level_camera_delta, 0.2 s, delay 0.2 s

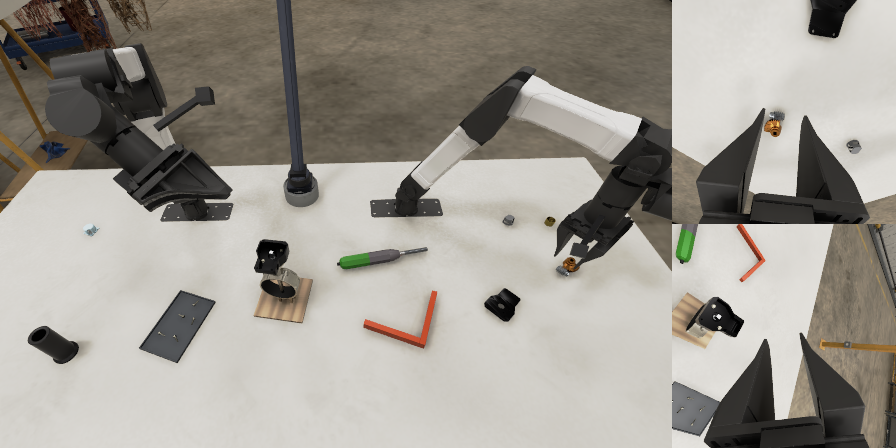R -187 362 397, 69 62 -37, 39 -75 -53, 32. L 454 595 420, 3 100 -1, -61 3 80, 38. Camera 717, -3 75 66, 100 3 0

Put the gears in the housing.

R500500500500500500501 L534508524501470503501
